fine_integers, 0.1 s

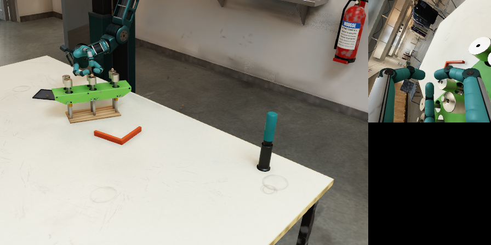R 322 -489 969, 92 -34 -17, -16 6 -99, 22, tips 0 -19 136, 17 10 137, -17 10 136. Base. Camera 1596 -1465 1572, -56 69 -46, 76 65 5
32239,-48943,96922,-11231,16126,-13539,2156,0,-1888,13643,1653,955,13657,-1669,964,13615,0,0,0

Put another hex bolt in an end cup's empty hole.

30067,-48770,99334,-12075,16752,-12850,2076,0,-1877,13651,1635,960,13663,-1590,976,13618,-5,1,-2
